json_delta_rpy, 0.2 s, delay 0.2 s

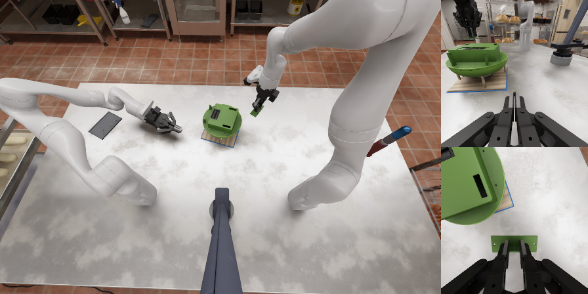R 435 -154 154, 2 6 -100, 82 -57 -2, 17. L 360 224 66, -34 -91 -25, -94 35 1, 2. Camera -98 2 805, 44 1 -90, 3 -100 0

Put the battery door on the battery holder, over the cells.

{"right": {"position": {"x": -2.6, "y": 45.1, "z": 7.2}, "rotation": {"roll": 0.3, "pitch": -0.4, "yaw": 4.2}, "grip": 0.11}, "left": {"grip": 0.00}}
